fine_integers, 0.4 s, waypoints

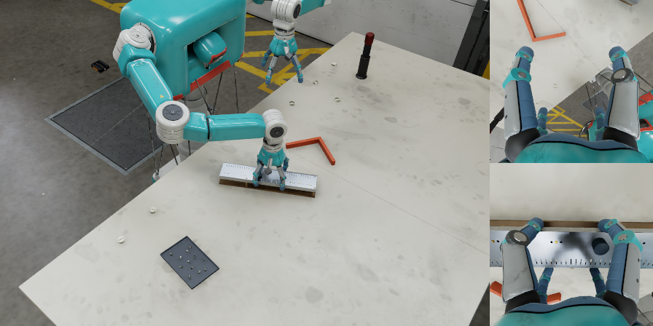R 537 -187 34, 0 0 -100, -96 28 0, 102, tips 0 -59 124, 57 0 123, 0 56 124, -54 0 124. L 419 12 280, 0 0 -100, 0 -100 0, 126, tips 0 73 123, 73 0 123, 0 -73 123, -73 0 123. Base. Camera 1113 -1037 1091, -45 56 -70, 78 63 0
53697,-18747,3430,-18883,25104,23,10151,0,-5934,12439,5681,0,12340,0,5557,12361,-5448,0,12365,41939,1162,27963,-31400,9,41,12610,0,7273,12311,7280,0,12308,0,-7281,12308,-7280,0,12308,0,0,0

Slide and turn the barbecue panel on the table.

50245,-18709,3481,-21591,22826,14,8651,0,-5151,12536,3788,-300,12341,200,3910,12361,-4023,-300,12364,41897,1160,27982,-31399,7,34,12610,0,7273,12311,7281,0,12307,0,-7281,12308,-7280,0,12308,-1,0,0
